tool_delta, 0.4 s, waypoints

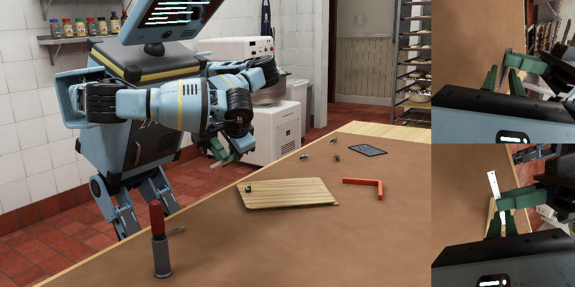R 33 360 1079, -4 78 62, -47 -56 68, 10. L 2 369 1077, 47 56 -68, 4 -79 -62, 26. Base. Camera 1352, -2 29 96, 100 6 0

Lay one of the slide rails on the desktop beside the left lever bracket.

R500500500500500500490 L499500500500500500474 B500500500
